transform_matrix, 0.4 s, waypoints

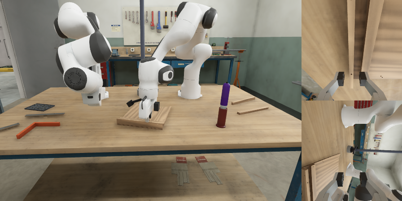R 533 -205 983, -95 0 -30, -30 -1 95, 31. L 553 25 817, 0 0 -100, -96 28 0, 28. Camera 1343 5 1186, -94 4 -33, 4 100 0
right matrix: 0.001 -0.304 -0.953 0.533 -1.000 -0.006 0.001 -0.205 -0.006 0.953 -0.304 0.983; gripper: 0.031
left matrix: -0.285 -0.959 -0.001 0.553 -0.959 0.285 -0.002 0.025 0.002 0.000 -1.000 0.817; gripper: 0.028

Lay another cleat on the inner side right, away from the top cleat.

left matrix: -0.285 -0.959 -0.002 0.554 -0.959 0.285 -0.002 0.025 0.003 0.001 -1.000 0.836
